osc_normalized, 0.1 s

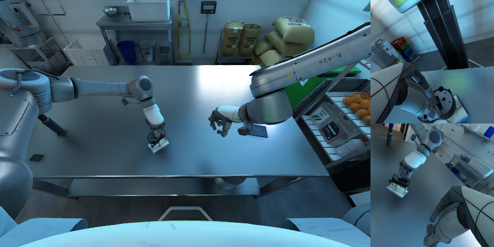R 449 -128 202, -4 10 -99, 80 61 3, 0, tips 18 39 122, 19 62 124, 6 47 80, -11 43 72. L 500 147 96, -8 7 -99, 79 61 -2, 0, tips 19 -46 121, 20 -56 121, 7 -48 68, -12 -47 60. Base. Head 0 52. Camera 131 0 660, 61 0 -79, 0 -100 0

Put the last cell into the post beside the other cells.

[0.000, 0.000, 0.000, 0.000, 0.000, 0.000, 1.00, 0.000, 0.000, 0.000, 0.000, 0.000, 0.000, 0.000, 0.000, 0.000, 0.000, 0.000, 0.000, -0.001, 0.000, -0.010, 0.000, 0.000, 0.000, 1.00, 0.000, 0.000, 0.000, 0.000, 0.000, 0.000, 0.000, 0.000, 0.000, 0.000, 0.000, 0.000, 0.000, 0.000, 0.000, 0.000, 0.000]
